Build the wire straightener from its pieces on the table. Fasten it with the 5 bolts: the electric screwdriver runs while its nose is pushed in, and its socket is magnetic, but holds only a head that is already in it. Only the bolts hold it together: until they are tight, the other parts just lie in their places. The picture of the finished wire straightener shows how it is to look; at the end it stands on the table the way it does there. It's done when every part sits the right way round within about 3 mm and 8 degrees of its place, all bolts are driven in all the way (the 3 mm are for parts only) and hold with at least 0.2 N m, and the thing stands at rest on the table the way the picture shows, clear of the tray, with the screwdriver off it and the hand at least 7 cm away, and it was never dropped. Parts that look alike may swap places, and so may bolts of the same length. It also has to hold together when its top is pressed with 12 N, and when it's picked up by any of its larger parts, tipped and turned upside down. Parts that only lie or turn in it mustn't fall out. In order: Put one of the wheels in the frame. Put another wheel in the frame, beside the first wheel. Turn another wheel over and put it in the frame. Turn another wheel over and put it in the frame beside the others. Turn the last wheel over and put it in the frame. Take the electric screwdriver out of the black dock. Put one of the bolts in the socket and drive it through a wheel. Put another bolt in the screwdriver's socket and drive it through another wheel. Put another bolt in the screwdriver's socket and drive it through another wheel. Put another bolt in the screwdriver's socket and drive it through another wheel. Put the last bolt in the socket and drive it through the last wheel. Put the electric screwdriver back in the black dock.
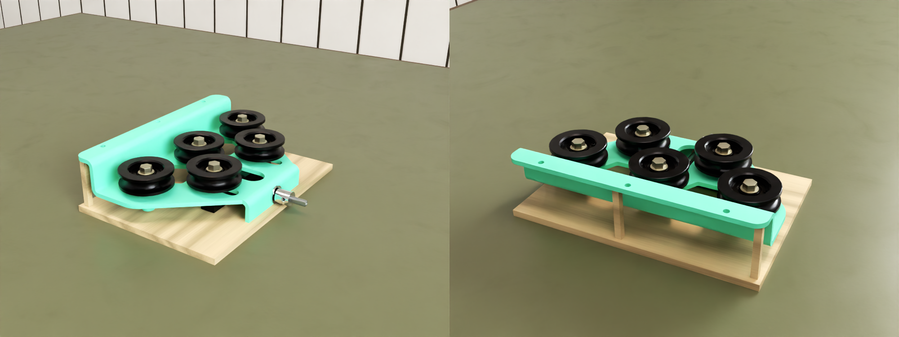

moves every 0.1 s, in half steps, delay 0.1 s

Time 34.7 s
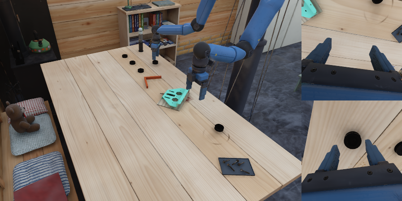C536 R514706680499600500465500406064e587628653 L560661484500600500548500412094e625620527

R500500500500502500500
R500500500
hold
hold
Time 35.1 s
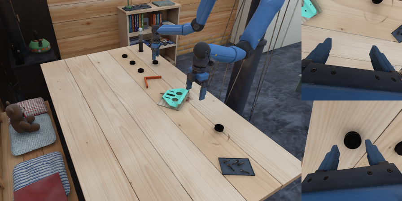C536 R514706680499600500464500407064e587628653 L560661484500600500548500412094e625620527

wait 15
R500504500
R499516497
R499530497
R501540498
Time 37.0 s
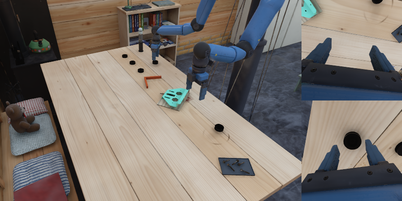C536 R514708680500600500464500407064e586628653 L560661484500600500548500412094e625620527

R503538499
R500530500
R500522500
R502514501
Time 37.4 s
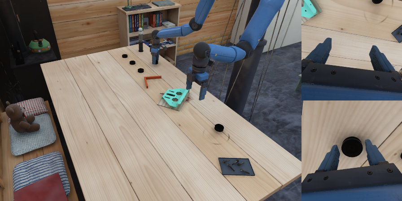C536 R514716680500600500464500407064e584627654 L560661484500600500548500412094e625620527

R500508500
hold
R500500500
R502500501500500500476
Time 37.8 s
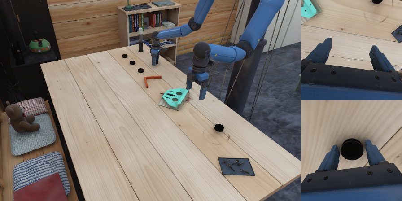C536 R514719680499600500464500407064e583627655 L560661484500600500548500412094e625620527

hold
R500498500
hold
hold
hold
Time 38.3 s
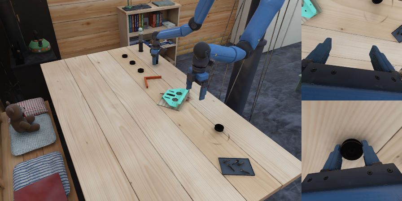C536 R514719680500600500464500407049e583627655 L560661484500600500548500412094e625620527

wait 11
R500498500
R500484500
R500468500
R504446489500496500500
R509434471500492500500
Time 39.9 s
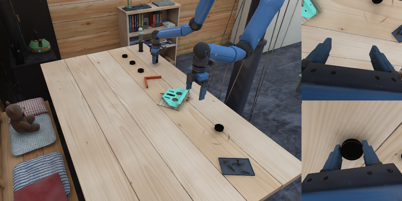C536 R514715680499600500464500407049e584627654 L560661484500600500548500412094e625620527

R510448444500484500500
R514472418501476498500
R515488403501474498500
R512494398498474499500
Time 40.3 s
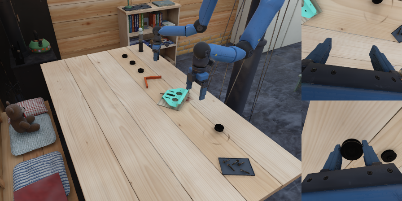C536 R516704668500600501475501403049e593629649 L560660484500600500548500412094e625620527

R514496399498472499500
R515496401498472499500
R515496401497472501500
R515494401497472501500
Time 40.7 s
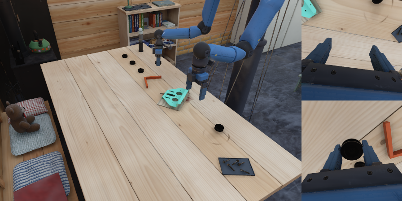C536 R520703646500600501496501400049e598630645 L560661484500600500548500412094e625620527

R516496399500474500500
R517498397500474500500
R515500397498472499500
R514498399498472499500
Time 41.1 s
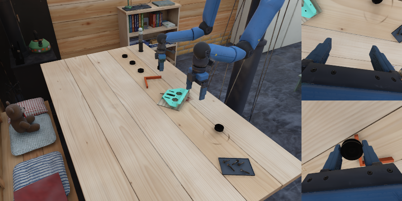C536 R523703623499600501517501401049e600630643 L560661484500600500548500412094e625620527

R515494401498472499500
R517494402498472499500
R518496400498472499500
R519496398498474499500
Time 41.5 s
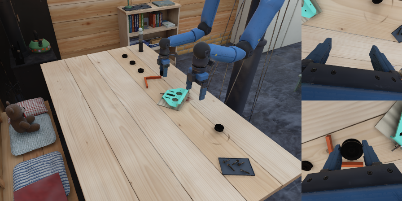C536 R527702601500600500538500407049e597630639 L560661484500600500548500412094e625620527

R516494399498474499500
R513492400500472500500
R514494405500474500500
R513496413498478499500
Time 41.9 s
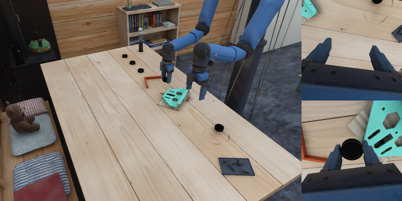C536 R531701579500600500556500417049e591628630 L560661484500600500548500412094e625620527

R509496435498482499500
R506496460498488499500
R505496481
hold
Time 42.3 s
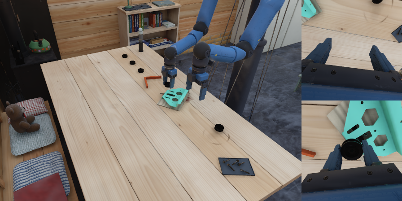C536 R534701564500600500567500426049e587625622 L560661484500600500548500412094e625620527

R500498500
hold
hold
hold
hold
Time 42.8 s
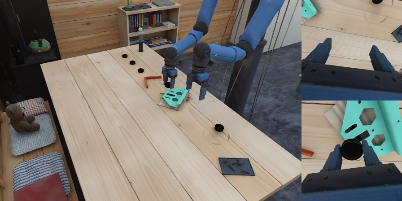C536 R534701563500600500567499426049e586625621 L560661484500600500548500412094e625620527

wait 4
B501501500
B505507500
B512517500
B517525500
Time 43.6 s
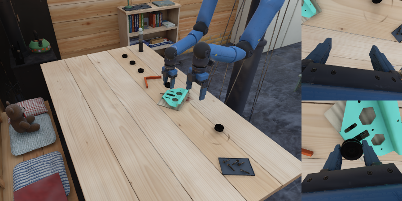C536 R534700563500600499567499426049e586625620 L560660484500600500548500412094e625620526

B517526501
B512519501
hold
hold
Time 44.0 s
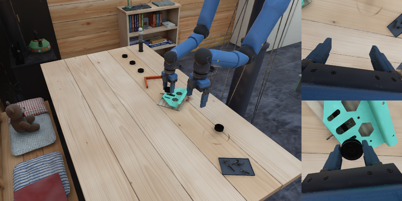C536 R533701548500600500567500426049e585625607 L559662469500600501548501412094e624620514

hold
hold
L501500498
hold
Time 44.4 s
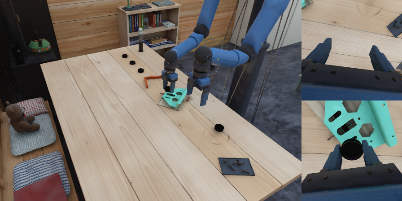C536 R533700551500600499567499426049e585625608 L559660472500600499548499412094e624620514

hold
hold
hold
hold
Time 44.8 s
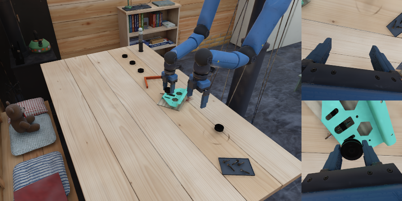C536 R533701548500600500567500426049e585625607 L559661469500600500548500412094e624620514

hold
hold
hold
hold
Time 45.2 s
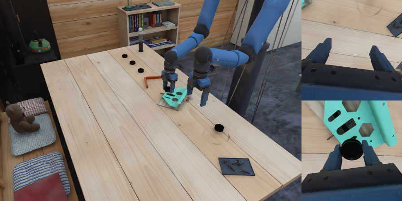C536 R533700550500600499567499426049e585625608 L559660471500600500548500412094e624620514

hold
hold
hold
hold
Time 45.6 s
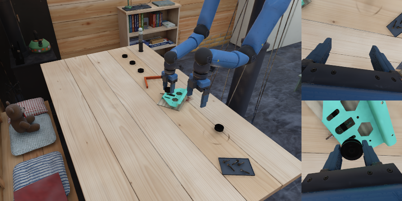C536 R533701549500600500567500426049e585625607 L559661470500600500548500412094e624620514

hold
hold
hold
hold
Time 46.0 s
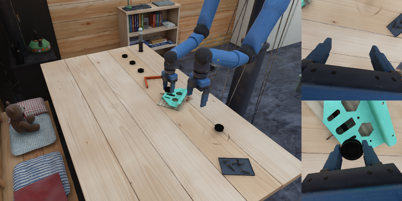C536 R533700550500600500567499426049e585625608 L559660471500600500548500412094e624620514

hold
hold
hold
hold
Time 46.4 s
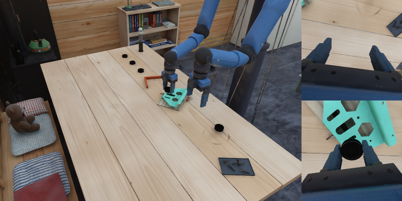C536 R533700550500600500567499426049e585625607 L559660471500600500548500412094e624620514

hold
hold
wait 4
R500502500
R500512500
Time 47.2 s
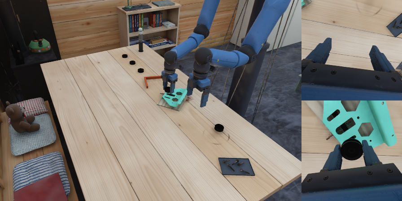C536 R533701550500600500567499426049e585625607 L559660471500600500548500412094e624620514

R499522502
R497530501
R499532502
R501526503
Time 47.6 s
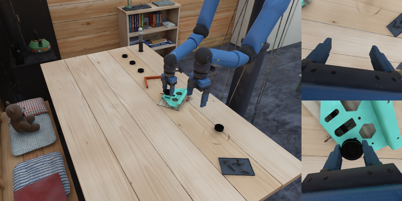C536 R532706550500600500567499426049e584624606 L559660471500600500548500412094e624620514

R501520503
R499516502
R500512500
R500508500
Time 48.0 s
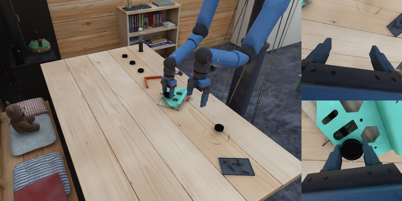C536 R532711550500600500567499426049e583623605 L559660471500600500548500412094e624620514

R500504500
hold
R501498503
R503498503
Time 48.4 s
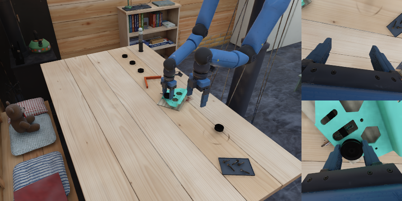C536 R532712550500600500567499426049e582623605 L559661471500600500548500412094e624620514

hold
R505500504
R507500505
hold
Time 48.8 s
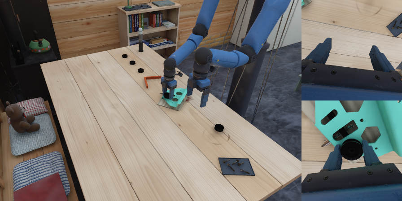C536 R532712550500600499567499426049e583623605 L559661470500600500548500412094e624620514

hold
R505500504
R504500501
R503502499
R501500496
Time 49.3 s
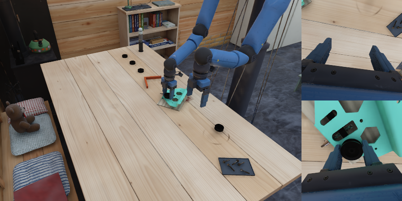C536 R533713550500600499567499426049e583623605 L559661470500600500548500412094e624620514

R500500500
hold
R501500503
R501502503
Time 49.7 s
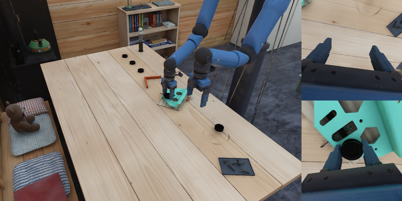C536 R533713550500600500567499426049e582623604 L559660471500600500548500412094e624620514

hold
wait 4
R501502503500498500514
R501502503500498500508
hold
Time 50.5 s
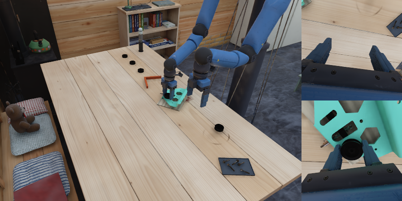C536 R533713550500600499568499427049e582623605 L559660471500600500548500412094e624620514

hold
hold
R500500500
hold
hold
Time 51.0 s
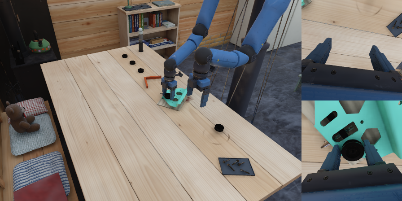C536 R533713550500600499568499427057e583623605 L559660471500600500548500412094e624620514

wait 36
L502500501500500500470
R500494500 L508508501
R502486501 L518518504500498500500
R502476501 L530530507500496500500
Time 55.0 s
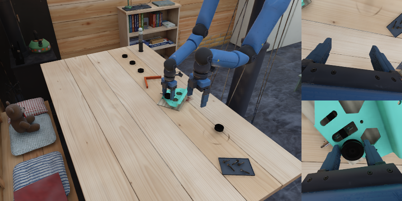C536 R533713550500600499568499427057e583623605 L560661471500600500548500412094e625621514

R502468501 L541544511500494500500
R500460500 L553556513500494500500
R502456501 L559564513500494500500
R500458500 L561564514500492500500
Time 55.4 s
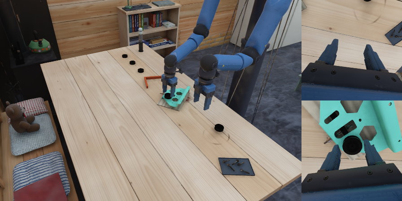C536 R533706550500600499568499427057e585625607 L569671473500600500552500414064e633625518

R499464502 L563564515500492500500
R499472502 L563564515500494500500
R500482500 L563564513500494500500
R501490498 L561564514498492499500
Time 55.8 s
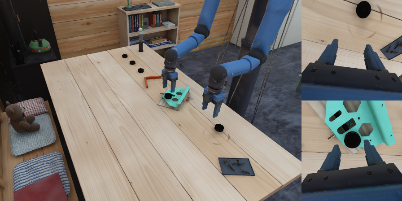C536 R533698550500600499568499427057e586625609 L582686476500600500556500417064e645629526

L560566516498492499500
R500500500 L556562515500494500500
L549554512500494500500
L534540511
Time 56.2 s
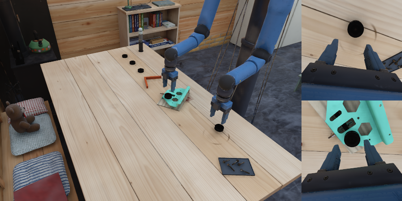C536 R533697550500600499568499427057e586625609 L596700479500600500561500421064e654631533

L523526506500498500500
L512512502
L504504501
hold
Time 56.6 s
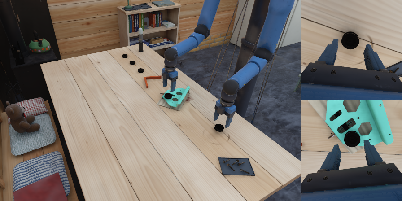C536 R533697550500600499568499427057e586625609 L601707481500600500562500422064e657631535

hold
hold
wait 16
L497506501
L495518502
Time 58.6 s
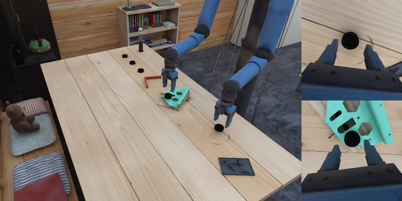C536 R533697550500600499568499427057e586625609 L601707481500600500562500422064e657631535

L493528502
L495536502
L499538502
L499530502
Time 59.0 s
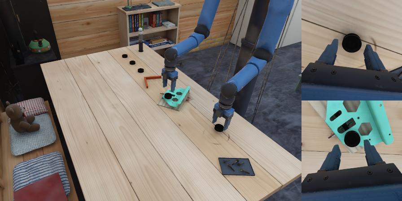C536 R533697550500600499568499427057e586625609 L600713482500600500562500422064e656631534

L499520502
L500512500
L500508500
hold
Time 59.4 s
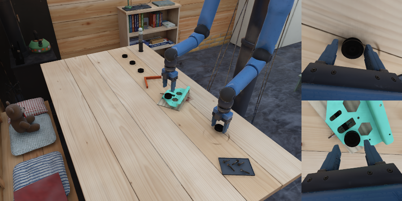C536 R533697550500600499568499427057e586625609 L600718482500600500562500422064e654631533

hold
L500498500499500502476
hold
L502500501
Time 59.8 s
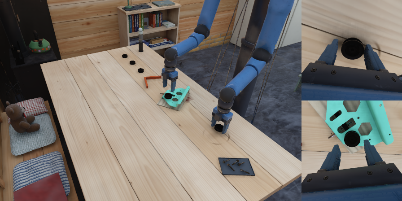C536 R533697550500600499568499427057e586625609 L600719482499600500562500422064e654631533

hold
hold
hold
hold
